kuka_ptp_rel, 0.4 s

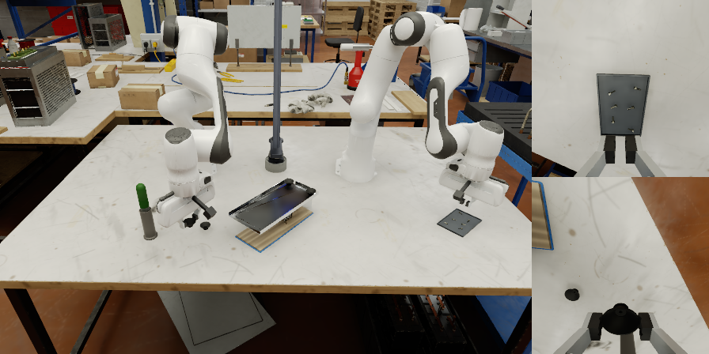R joints 45 19 -35 129 18 37 -58, 595 -268 145, 1 0 -100, 82 -58 0, 37. L joints -68 13 27 144 -13 25 -78, 422 652 105, 0 0 -100, -75 -67 0, 10. Camera 1457 -22 805, -86 -1 -51, -2 100 0

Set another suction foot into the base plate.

R: PTP_REL {A1 9.03, A2 -6.51, A3 0.35, A4 5.53, A5 -6.13, A6 -0.44, A7 16.91}
R: GRIP(30.5)
